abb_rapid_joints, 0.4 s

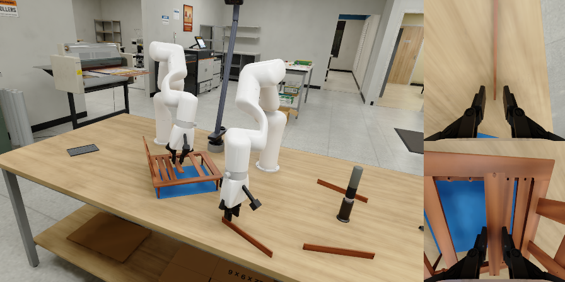R joints 68 12 -24 122 -9 44 8, 431 -1 128, 16 -10 -98, 67 -72 18, 24. L joints 31 28 -32 112 20 45 55, 594 322 69, 0 0 -100, 93 -37 0, 30. Camera 1315 540 646, -85 -37 -38, -42 91 5
T_ROB_R: MoveAbsJ [68.2,11.6,-23.6,122.5,-9.0,44.4,8.2], vmax, fine, tool0;
T_ROB_R: g_MoveTo 23.8;
T_ROB_L: MoveAbsJ [30.5,27.9,-31.9,112.5,20.2,45.0,55.2], vmax, fine, tool0;
T_ROB_L: g_MoveTo 30.0;

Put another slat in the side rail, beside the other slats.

T_ROB_R: MoveAbsJ [68.2,11.6,-23.6,122.5,-8.9,44.5,8.1], vmax, fine, tool0;
T_ROB_R: g_MoveTo 19.0;
T_ROB_L: MoveAbsJ [30.5,28.0,-31.8,112.8,20.3,44.6,55.1], vmax, fine, tool0;
